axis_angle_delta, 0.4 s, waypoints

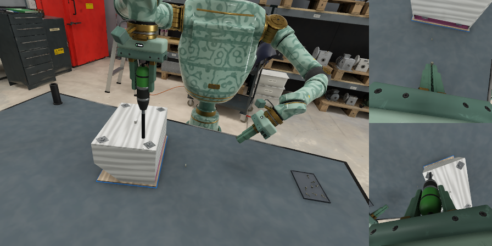R 613 -257 372, 0 0 -100, -13 -99 0, 35. L 498 78 161, 1 -66 -75, -100 4 -5, 2. Base. Camera 1129 -148 574, -86 2 -51, -4 99 10

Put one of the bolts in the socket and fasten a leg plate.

right position: 0.0 0.0 0.1; rotation: 0.32 -0.95 -0.02 0.1; gripper: 2.5
left position: 0.3 -10.6 1.0; rotation: -0.99 0.11 0.07 17.2; gripper: 0.0
